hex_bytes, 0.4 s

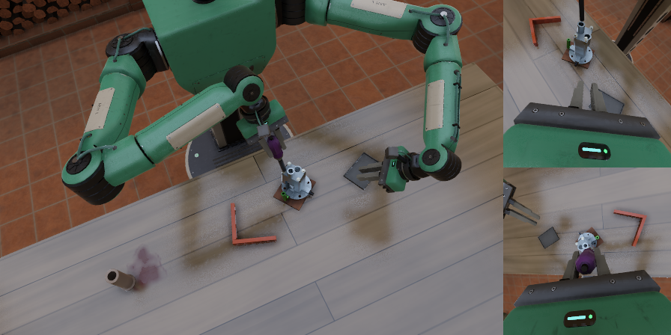R -12 787 460, 29 93 -23, -87 16 -46, 28. L 226 904 434, -67 70 25, 35 0 94, 15. Camera 1062, -8 88 46, 100 9 0

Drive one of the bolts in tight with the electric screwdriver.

7F084183E800800800FFF800800800800800800DDE
